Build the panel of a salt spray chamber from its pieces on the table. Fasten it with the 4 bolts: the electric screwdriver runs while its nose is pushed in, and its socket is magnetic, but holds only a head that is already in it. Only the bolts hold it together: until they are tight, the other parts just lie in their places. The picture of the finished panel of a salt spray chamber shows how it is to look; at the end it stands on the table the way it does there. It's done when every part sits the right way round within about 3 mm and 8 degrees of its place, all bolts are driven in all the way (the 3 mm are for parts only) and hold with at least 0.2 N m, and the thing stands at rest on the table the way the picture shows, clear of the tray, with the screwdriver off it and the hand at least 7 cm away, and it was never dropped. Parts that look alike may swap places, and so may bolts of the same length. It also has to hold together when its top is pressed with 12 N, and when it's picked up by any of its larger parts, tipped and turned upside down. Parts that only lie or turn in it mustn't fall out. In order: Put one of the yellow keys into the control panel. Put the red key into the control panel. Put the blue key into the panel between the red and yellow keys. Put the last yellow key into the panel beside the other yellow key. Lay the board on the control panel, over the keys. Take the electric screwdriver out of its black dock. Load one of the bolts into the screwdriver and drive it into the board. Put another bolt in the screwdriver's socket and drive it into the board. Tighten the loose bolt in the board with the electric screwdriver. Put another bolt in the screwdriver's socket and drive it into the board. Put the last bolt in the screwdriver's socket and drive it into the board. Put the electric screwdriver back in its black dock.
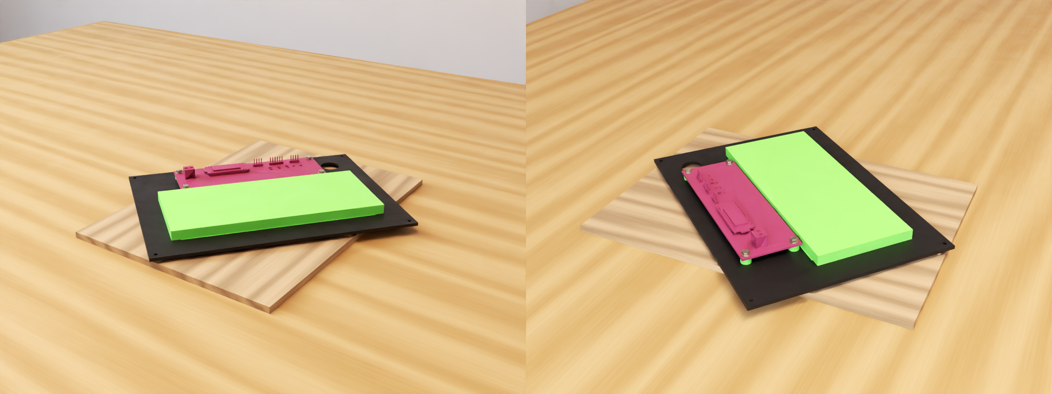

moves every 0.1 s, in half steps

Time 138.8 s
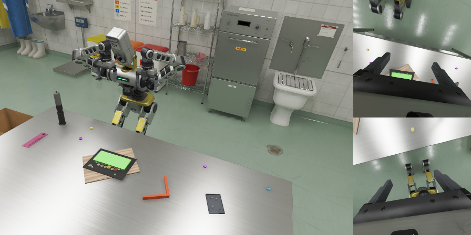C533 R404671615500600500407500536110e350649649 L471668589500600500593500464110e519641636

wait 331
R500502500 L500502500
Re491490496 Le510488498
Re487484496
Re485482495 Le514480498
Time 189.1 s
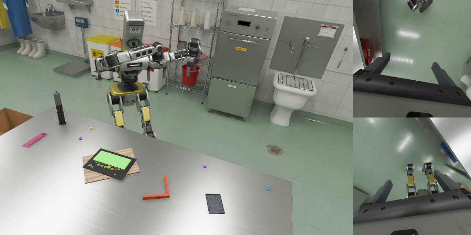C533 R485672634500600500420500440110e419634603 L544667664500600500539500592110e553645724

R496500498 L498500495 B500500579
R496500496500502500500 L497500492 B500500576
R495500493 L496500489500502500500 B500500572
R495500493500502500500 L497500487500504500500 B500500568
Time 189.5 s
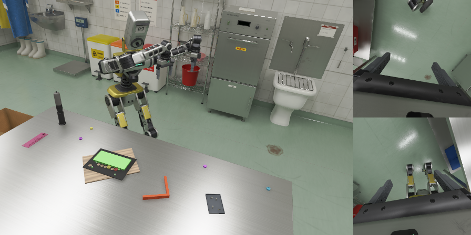C533 R497672647500600500435500424110e440634603 L548667689500600500518500598110e544644750

R493500492500504500500 L499500484500504500500 B500500563
R492500489500506500500 L500498482500504500500e508502479 B500500557
R491500487500506500500 L500498478500506500500 B500500550
R492500485500506500500 L501500476500506500500e513502475 B500500543
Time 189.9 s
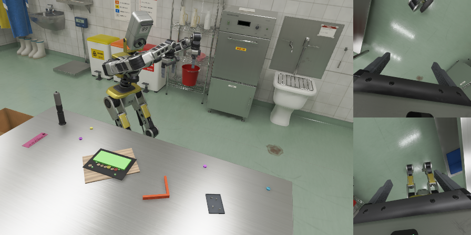C533 R503672657500600500445500416110e455634605 L549667704500600500506500600110e535644766

R490498484500506500500 L500500473500506500500 B500500537
R490500484500506500500 L502502474500506500500 B500500530
R491500482500506500500 L503500472500506500500e514500476 B500500522
R492500480500506500500 L502500470500506500500 B500500513
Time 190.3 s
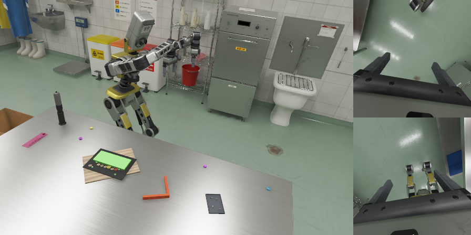C533 R504671659500600500448500415110e461634604 L548667709500600500502500600110e531644771

R492500480500506500500 L502500470500508500500 B500500506
R491502482500508500500 L502500470500508500500
R492500485 L503500477500506500500
R494500490500504500500 L501500485
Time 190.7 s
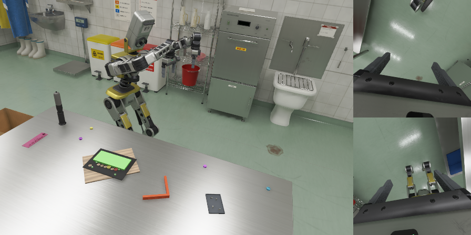C533 R502672656500600500445500417110e460634601 L549667704500600500506500600110e533643767

L499500493
L499500497
R500500500
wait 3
L500500500
hold
B502500500
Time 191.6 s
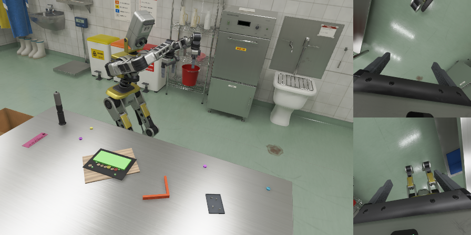C533 R502672656500600500444500417110e459634601 L549667703500600500506500600110e533642767

B508500500
B515500500
B523500499
B531500499
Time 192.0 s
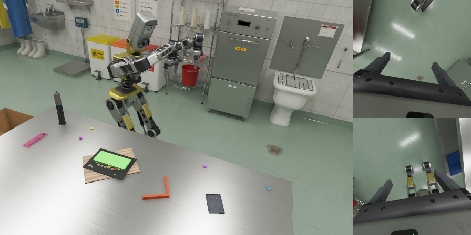C533 R508671652500600500444500417110e464634598 L555667699500600500506500600110e538642763

L501500498 B539500499
B545500500
B550500499
B556500499
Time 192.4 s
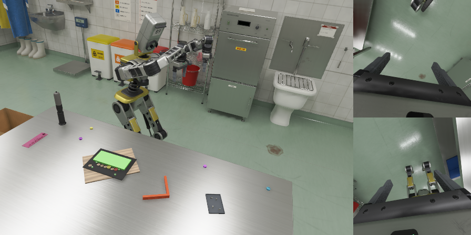C533 R524671641500600500444500417110e479634587 L571667687500600500507500600110e553642753

B561500499
B565500499
R501500498 L501502498 B568500499
B570500498
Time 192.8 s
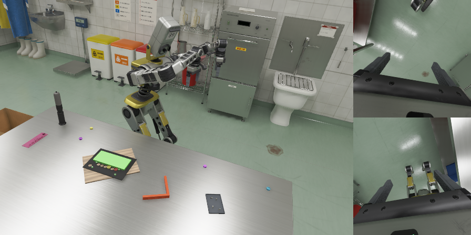C533 R548671625500600500444500417110e502634572 L594667671500600500507500600110e576642737

B572500498
B573500499
B573500499
B572500499
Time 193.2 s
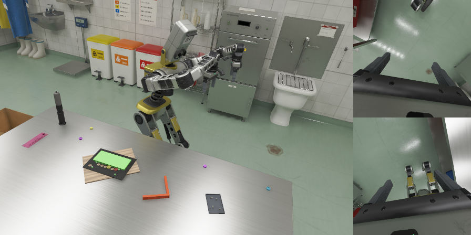C533 R573671607500600500443500418110e527634554 L620667653500600500507500600110e602642719

R498500499 B570500498
B567500499
B564499499
B560499499
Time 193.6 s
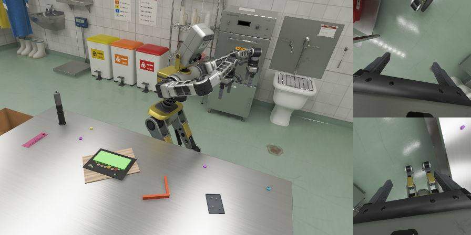C533 R596671590500600500443500418110e550634537 L644667636500600500508500600110e627642702

B555500499
R499500502 B549500499
R500500504 B543500499
R499500502 L499498502 B537500499
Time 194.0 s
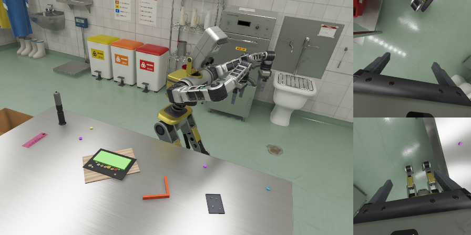C533 R613672578500600500443500418110e568634525 L660667624500600500508500600110e644642689

B530500499
B522500500
B514500500
B506500500
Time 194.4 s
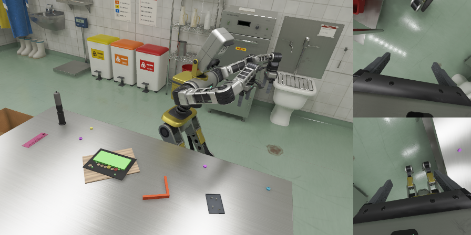C533 R620672573500600500443500418110e576634519 L668667619500600500508500600110e653642683

B501500496
R497498496500502500500 L499500493500502500500 B500500489
R493500487500504500500 L499500479500506500500 B500500478
R490502479500508500500 L500502469500508500500 B500500468
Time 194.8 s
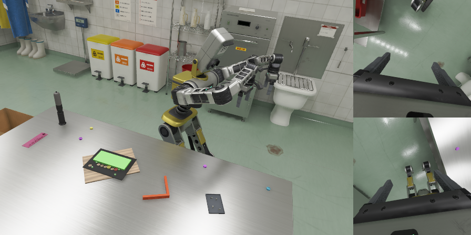C533 R617672569500600500438500422110e572634517 L667667611500600500515500599110e656642678

R487500478500510500500 L498500463500508500500 B500500459
R485498481500508500500 L497498465500508500500 B501500451
R485500481500508500500 L496500464500508500500 B501500444
R484500483500508500500 L494502468500508500500 B500500437
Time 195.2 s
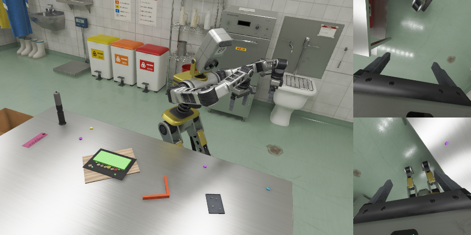C533 R606672554500600500422500437110e554635511 L664667586499600500535500594110e664640655

R485500486500506500500 L492500471500506500500 B500500431
R486500488500506500500 L492498476498506499500 B500500425
R487500489500506500500 L491500478498506499500 B500500422
R488500492500504500500 L491500482500504500500 B500500419
